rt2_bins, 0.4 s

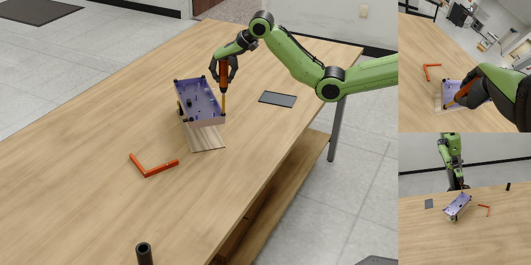R 717 -188 288, 4 0 -100, 100 -8 4, 20, tips 15 30 124, 24 63 125, 7 66 125, -10 43 56. Base. Camera 460 997 937, 23 -78 -58, -97 -26 -4

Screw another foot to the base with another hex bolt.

0 128 128 128 128 128 128 241 128 128 128 128 128 128 128 128 128 128 128 128 128 128 128
